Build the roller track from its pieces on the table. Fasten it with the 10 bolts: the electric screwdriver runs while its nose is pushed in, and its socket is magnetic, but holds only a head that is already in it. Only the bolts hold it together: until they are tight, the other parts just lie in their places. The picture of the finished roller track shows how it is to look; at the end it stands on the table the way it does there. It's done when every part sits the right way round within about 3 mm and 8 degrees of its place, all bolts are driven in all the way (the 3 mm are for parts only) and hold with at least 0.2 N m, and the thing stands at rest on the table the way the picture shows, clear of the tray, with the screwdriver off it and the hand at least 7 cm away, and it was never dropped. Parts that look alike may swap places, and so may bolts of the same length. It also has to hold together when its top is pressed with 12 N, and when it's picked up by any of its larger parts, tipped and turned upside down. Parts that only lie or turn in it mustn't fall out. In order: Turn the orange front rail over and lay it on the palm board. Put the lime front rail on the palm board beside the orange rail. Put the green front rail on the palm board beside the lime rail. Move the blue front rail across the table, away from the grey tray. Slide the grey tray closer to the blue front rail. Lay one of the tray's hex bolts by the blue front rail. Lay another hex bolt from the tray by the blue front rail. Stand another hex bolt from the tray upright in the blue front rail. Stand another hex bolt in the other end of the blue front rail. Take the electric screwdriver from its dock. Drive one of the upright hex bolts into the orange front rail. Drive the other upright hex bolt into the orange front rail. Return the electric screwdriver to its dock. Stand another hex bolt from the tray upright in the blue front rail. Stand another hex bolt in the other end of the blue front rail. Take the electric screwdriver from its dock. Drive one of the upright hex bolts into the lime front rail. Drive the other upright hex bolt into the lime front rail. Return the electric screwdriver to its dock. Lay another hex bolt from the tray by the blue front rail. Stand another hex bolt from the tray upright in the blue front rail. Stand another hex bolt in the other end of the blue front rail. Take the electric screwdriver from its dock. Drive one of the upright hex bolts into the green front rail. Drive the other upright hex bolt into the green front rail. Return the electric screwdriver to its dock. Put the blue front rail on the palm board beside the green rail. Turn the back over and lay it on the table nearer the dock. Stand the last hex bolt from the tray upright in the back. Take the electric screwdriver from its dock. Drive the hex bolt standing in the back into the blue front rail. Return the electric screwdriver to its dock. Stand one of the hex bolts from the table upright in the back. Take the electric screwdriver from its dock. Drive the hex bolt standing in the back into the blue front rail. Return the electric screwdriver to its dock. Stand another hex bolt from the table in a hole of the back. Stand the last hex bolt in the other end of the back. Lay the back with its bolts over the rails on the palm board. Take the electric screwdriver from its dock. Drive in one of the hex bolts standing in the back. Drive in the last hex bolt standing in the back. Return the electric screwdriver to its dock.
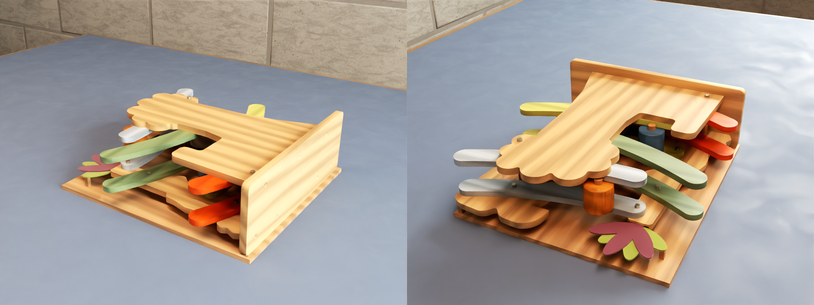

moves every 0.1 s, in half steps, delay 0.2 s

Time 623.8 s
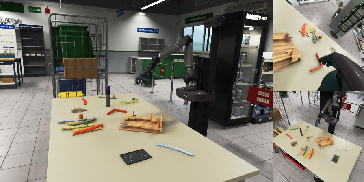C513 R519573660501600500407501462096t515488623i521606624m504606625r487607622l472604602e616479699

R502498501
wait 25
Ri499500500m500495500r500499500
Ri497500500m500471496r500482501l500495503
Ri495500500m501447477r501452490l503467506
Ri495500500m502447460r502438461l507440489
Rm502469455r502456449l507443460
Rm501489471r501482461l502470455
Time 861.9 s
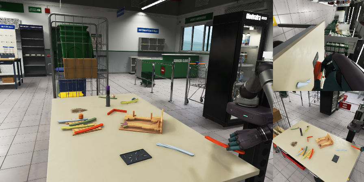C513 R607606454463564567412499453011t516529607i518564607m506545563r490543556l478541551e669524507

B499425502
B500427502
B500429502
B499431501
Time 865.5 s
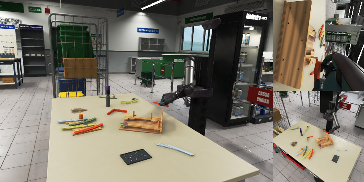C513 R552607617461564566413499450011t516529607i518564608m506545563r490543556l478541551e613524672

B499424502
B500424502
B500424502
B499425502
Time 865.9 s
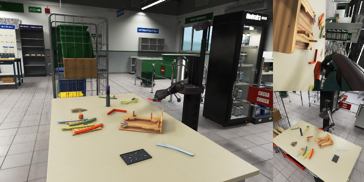C513 R542606647461564566413499450011t516529607i518564608m506545563r490543556l478541551e602524702

B499427502
B499429502
B500431502
B500433502
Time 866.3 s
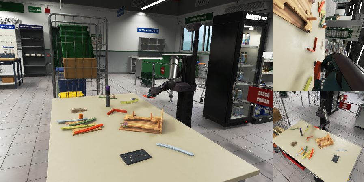C513 R532606675461564566414499449011t516529607i518564608m506545563r490543556l478541551e592524731

B500436502
B499440502
B499445502
B499449502
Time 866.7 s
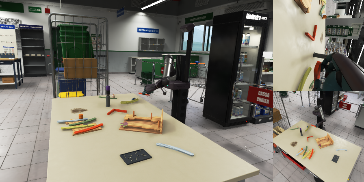C513 R522607700460564566414499449011t516529607i518564608m506545563r490543556l478541551e582524756

B500454501
B500458501
B500464501
B500469501
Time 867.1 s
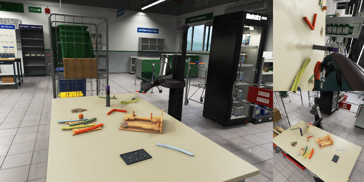C513 R516606716460564565414499449011t516529607i518564608m506545563r490543556l478541551e577524770

B500475501
B500481501
B499487500
B499493500
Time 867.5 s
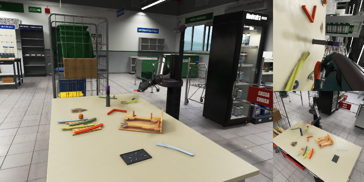C513 R512607728460564565414499448011t516529607i518564608m506545563r490543556l478541551e571524784

hold
Rt501510495i502490495
hold
hold
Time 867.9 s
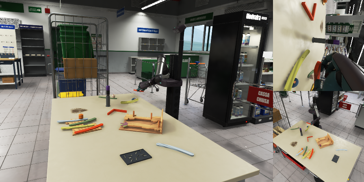C513 R512607730460564565414499448011t516529607i518564608m506545563r490543556l478541551e571524786

hold
hold
hold
hold
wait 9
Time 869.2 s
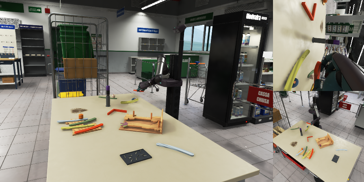C513 R511607730460564565414499448011t516529607i519564607m506545563r490543556l478541551e571524786

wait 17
R502496504500498500500t502510495i501490495
R503492507501494498500
R505488515503488495500
R506484528505480492500
R507488540509472489500t501510495
R509494549512464489500
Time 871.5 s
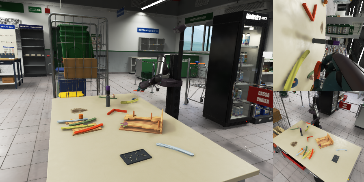C513 R512606731458564564417501445011t517529607i518564607m506545563r490543556l478541551e571520789

R510504554515460488500
R511512560516458487500
R509520566519460486500
R510524569520460487500
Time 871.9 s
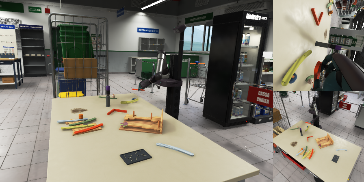C513 R513605739449562559431511429011t517529607i518564607m506545563r490543556l478541551e571509797

R510526571521460490500
R512528573521460490500
R514526574523460491500
R513524571525462490500
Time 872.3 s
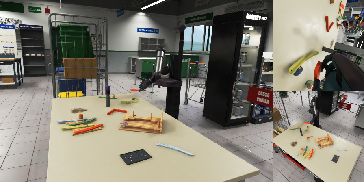C513 R514609748441560554448523418011t517529607i518564607m506545563r490543556l478541551e570503803

R513522571527462492500
R512522570527464492500
R513522571527464492500
R510518571527464492500
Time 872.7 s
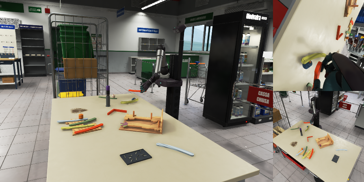C513 R516614761431556546473540412011t517529607i518564607m506545563r490543556l478541551e570498810

R510514571530464491500
R507510569530466491500
R507508567532466492500
R507508567532466492500
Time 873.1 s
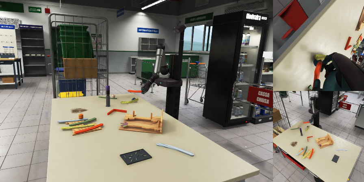C513 R517617773424552540494555417011t517529607i518564607m506545563r490543556l478541551e569494815

R507508567532468492500
R506508564533468490500
R505506561533470490500
R505506558534470491500
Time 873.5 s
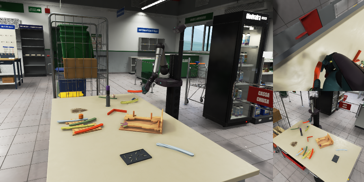C513 R518618784419549533513570430011t517529607i518564607m506545563r490543556l478541551e568492819

R506508557534470491500
R507510555535470490500
R508516550535472490500
R509520544537472488500
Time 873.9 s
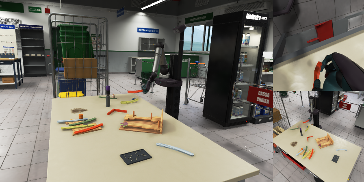C513 R519620793416547528529581449011t517529607i518564607m506545563r490543556l478541551e567491823

R507528536535476490500
R506534528534478491500
R504536519531484496500
R502538511531488501500
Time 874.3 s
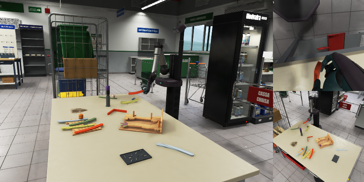C513 R520624800415547525541587473011t517529607i518564607m506545563r490543556l478541551e562493821

R503534507529490507500
R503528502529492510500
R504520501533492512500t500510495
R503514499536494514500
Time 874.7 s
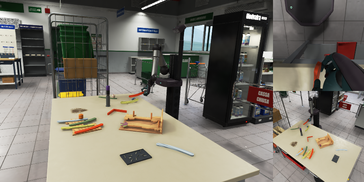C513 R520630802413542527542591492011t517529607i518564607m506545563r490543556l478541551e559500812

R503510499538492515500e500552442
R502508501539492516500t501509496
R501506503541492517500
R502504504540492519500
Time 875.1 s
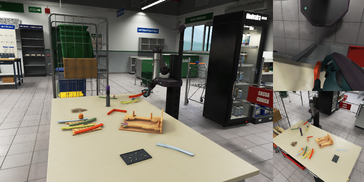C513 R520632802409529530534593514011t516529606i518564607m506545563r490543556l478541551e559509803

R501504506542492520500
R502504504540492519500
R499506504541492522500
R499506504541492522500
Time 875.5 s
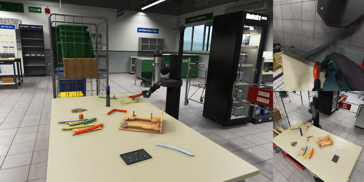C513 R520632802405511531523589538011t517529607i518564607m506545563r490543556l478541551e562519793

R499508504541492522500
R501508506539492521500
R502510504538492523500
R501514503540492524500
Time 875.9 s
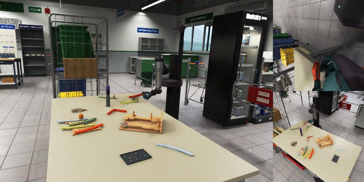C513 R520633802404492526510579560011t517529607i518564607m506545563r490543556l478541551e566532784

R501514503540494524500
R501514503540494524500
R501512506540494524500
R501516506538494525500
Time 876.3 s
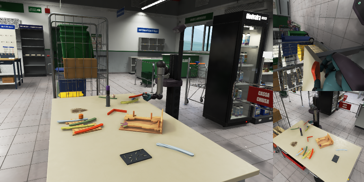C513 R520634802405474518498563577011t517529607i518564607m506545563r490543556l478541551e571547777

R501516506535496523500
R499516504532496521500
R499516504525498516500
R499518504517498511500e502556501
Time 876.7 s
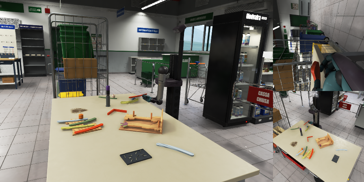C513 R520636802410458508488543589011t517529607i518564607m506545563r490543556l478541551e575563775

R499518504510498507500
R501516503
R502512501
R500508500
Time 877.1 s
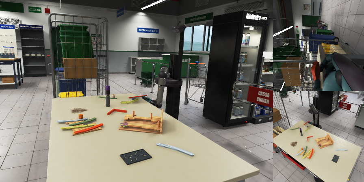C513 R520639802412452502484533593011t517529607i518564607m506545563r490543556l478541551e575571775

hold
hold
hold
hold
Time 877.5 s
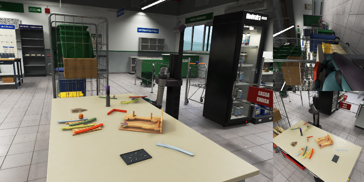C513 R520641802412452502484532593011t517529607i518564607m506545563r490543556l478541551e575572775

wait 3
Rt500507497i501493497
Rt500503499i500497499
Rt500499500i500501500
Rt500496500i500503500
Rt500494501i500505500
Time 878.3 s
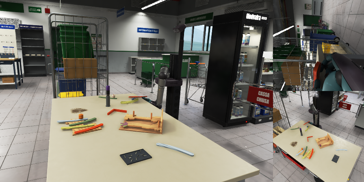C513 R520641802412452502484532593011t517529607i518564607m506545563r490543556l478541551e575572775

Rt500496500
Rm500500501r500500501l500500501
Rm500499505r500498503l501498502
Rt500496499i499504500m500498507r500498506l501498505
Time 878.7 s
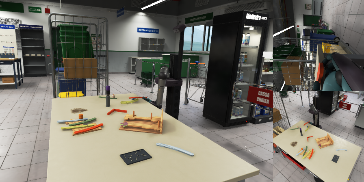C513 R520641802412452502484532593018t517524607i518569607m506545563r490543556l478541551e575572775

Rm500499507r500499504l500499503
Rt500497500m500500506r500500503l500499502
Rr500500502l500500502
R502500504m500500503
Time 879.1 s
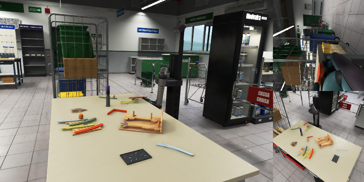C513 R520641802412452502484532593023t517520606i517573607m506543571r490541561l478540555e575572775

R507502504r500500502
R513504509r500500502l500500502
R526508512r500500502
R534514518r500500502
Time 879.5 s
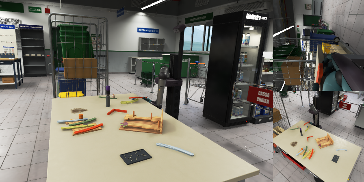C513 R521641802412452502484532593023t517520607i517573607m506543574r490541563l478539557e575572775

R543516519l501500502
R543516519
R536514514
R526510512
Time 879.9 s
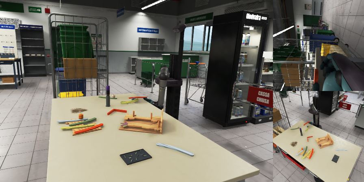C513 R526643805412452501484532593023t517520607i517573607m506543574r490541565l479539559e578574775

hold
hold
hold
hold
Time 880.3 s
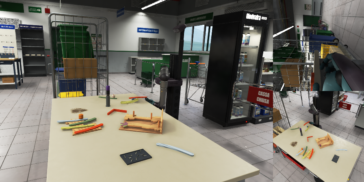C513 R531645806412452501484532593023t517520607i517573607m506543574r490541566l479539560e580576775

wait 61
R502492501
R503478502
R503454502
R503422502
R503394499
R501376498e498378503
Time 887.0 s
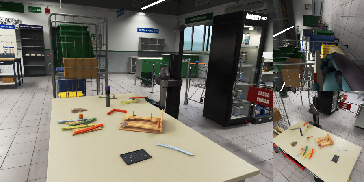C513 R531641806412452501484532593023t517520607i517573607m506543574r490541566l479539560e580570774

R500370500
R499372502
R499386504
R501414506
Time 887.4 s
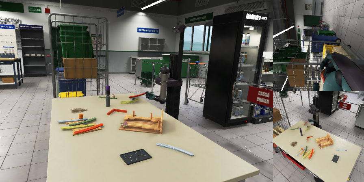C513 R531623806412452501484532593023t517520607i517573607m506543574r490541566l479539560e580554774

R501444506
hold
R501488503
hold
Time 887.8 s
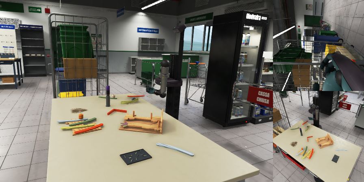C513 R531606806412452501484532593023t517520607i517573607m506543574r490541566l479539560e581536778

hold
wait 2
B501503500
B504511500
B509521500
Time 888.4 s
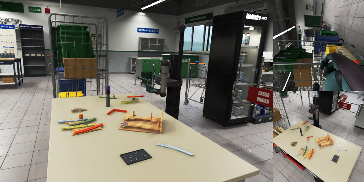C513 R531605806412452502484532593023t517520607i517573607m506543574r490541566l479539560e581536778

B513531499
B516540499
B519547499
B522554500
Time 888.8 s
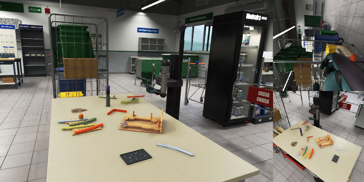C513 R531605796412452502484532593023t517520607i517573607m506543574r490541566l479539560e581536765

B524559499
B525562499
B526564499
B526565499
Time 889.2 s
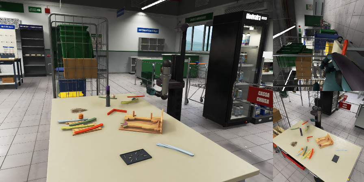C513 R531605771412452502484532593023t517520607i517573607m506543574r490541566l479539560e581536739

B525563499
B524560499
B523556500
B521550500
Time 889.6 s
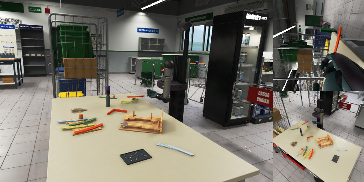C513 R531605742412452502484532593023t517520607i517573607m506543574r490541566l479539560e581536711

B518543499
B514535499
B510526500
B506515500
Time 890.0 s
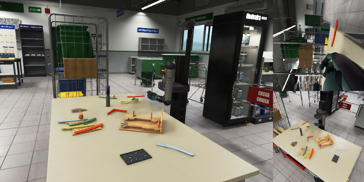C513 R530605720412452502485532593023t517520607i517573607m506543574r490541566l479539560e581536690

B502506500
hold
hold
hold
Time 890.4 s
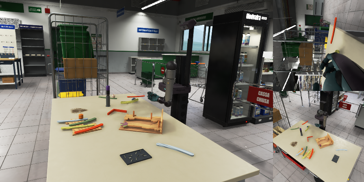C513 R531605714412452502485532593023t517520607i517573607m506543574r490541566l479539560e581536686

hold
hold
hold
hold
